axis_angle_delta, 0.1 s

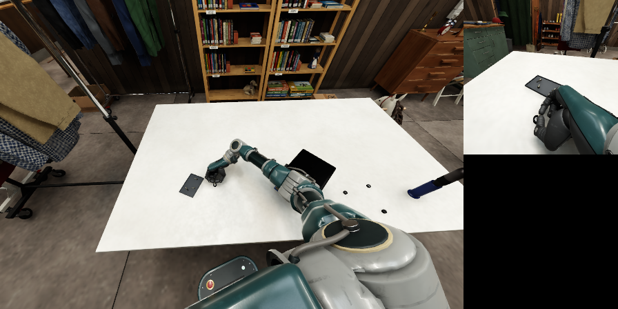R 491 -85 12, -47 31 -83, 47 88 5, 0, tips 17 37 106, 19 53 108, 7 44 69, -10 41 61, -22 39 56. Base. Head -22 52. Camera 123 -32 714, 57 -23 -79, -38 -93 0

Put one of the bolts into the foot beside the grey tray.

position: -0.2 0.1 0.0; rotation: -0.44 -0.90 -0.06 9.1; thumb: 0.1 0.2 0.0; index: 0.0 -0.1 0.0; middle: 0.0 0.0 -0.1; ring: 0.0 0.0 -0.1; little: 0.0 0.0 0.0
head: -0.1 0.0
